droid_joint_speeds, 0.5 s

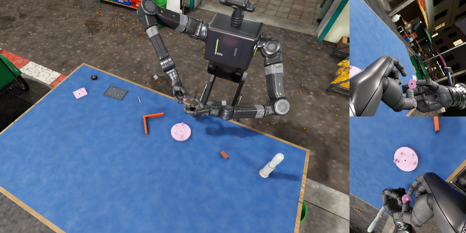R joints -42 135 29 123 128 -8 140, 461 -97 212, 35 93 -13, 9 -18 -98, 11, tips 17 28 107, 18 64 108, 6 45 63, -10 43 56, -22 42 51. L joints 49 30 -63 100 124 -13 30, 464 -88 210, -29 -95 13, -95 30 12, 19, tips 17 -23 106, 17 -71 108, 6 -43 74, -10 -40 66, -21 -39 59. Torso joints 250. Base. Camera 1137 177 1065, -52 -27 -81, -44 90 -1

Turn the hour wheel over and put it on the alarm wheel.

[0.00, 0.00, 0.00, 0.00, 0.00, 0.00, 0.00, 1.00, 0.000, 0.000, 0.000, 0.000, 0.000, 0.000, 0.000, 0.000, 0.000, 0.000, 0.000, 0.000, 0.000, 0.000, 0.000, -0.05, -0.04, 0.01, 0.01, 0.00, 0.08, 0.00, 0.80, 0.000, 0.000, 0.000, 0.000, 0.000, 0.000, 0.000, 0.000, 0.000, 0.000, 0.000, 0.000, 0.000, 0.000, 0.000, 0.000, 0.000, 0.000, 0.000]
